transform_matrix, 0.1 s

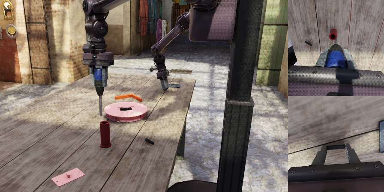R 338 -537 792, -25 6 -97, -22 -97 0, 48. L 447 341 1029, 0 0 -100, 100 -8 0, 37. Base. Camera 33 1216 1273, 25 -92 -30, -97 -26 1
right matrix: 0.942 -0.224 -0.250 0.338 -0.215 -0.975 0.062 -0.537 -0.258 -0.005 -0.966 0.792; gripper: 0.048
left matrix: 0.080 0.997 -0.004 0.447 0.997 -0.080 0.003 0.341 0.003 -0.004 -1.000 1.029; gripper: 0.037
base: 0.000 0.000 0.000

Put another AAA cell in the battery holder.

right matrix: 0.949 -0.190 -0.250 0.340 -0.183 -0.982 0.051 -0.532 -0.255 -0.003 -0.967 0.795; gripper: 0.042
left matrix: 0.080 0.997 -0.004 0.447 0.997 -0.080 0.003 0.341 0.003 -0.004 -1.000 1.030; gripper: 0.000
